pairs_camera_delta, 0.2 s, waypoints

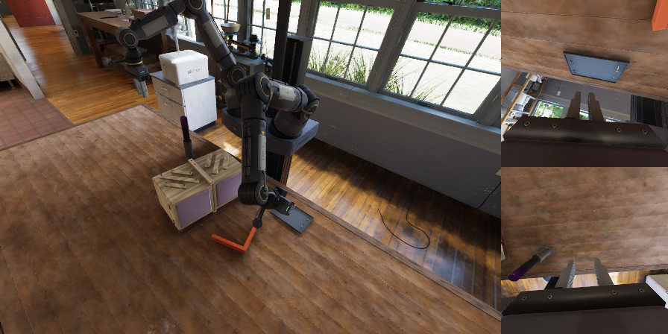R -492 -338 1020, -4 76 65, -76 -45 47, 36. L 141 138 808, 60 28 75, -66 -36 66, 13. Base. Camera 725, 5 -76 -65

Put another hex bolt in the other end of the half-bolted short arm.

R: position x=+0 y=+0 z=+0 | L: position x=+30 y=+35 z=+15 rotation rx=+10.6 ry=+4.6 rz=+0.8 | base forward=+0 left=+0 turn_left=+0.0
